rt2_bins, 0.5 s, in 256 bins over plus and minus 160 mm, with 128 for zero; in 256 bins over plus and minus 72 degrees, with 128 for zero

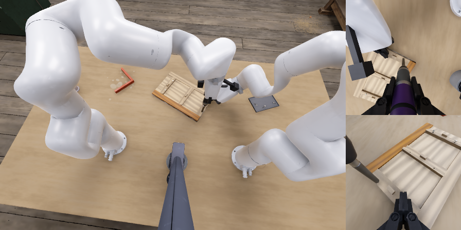R 354 -144 47, -18 69 -70, 97 26 0, 0. L 283 -106 188, 0 -4 -100, -100 0 0, 29. Camera -100 7 785, 41 5 -91, 12 -99 0

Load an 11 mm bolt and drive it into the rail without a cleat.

0 128 128 128 128 128 128 255 127 128 125 128 128 128 255
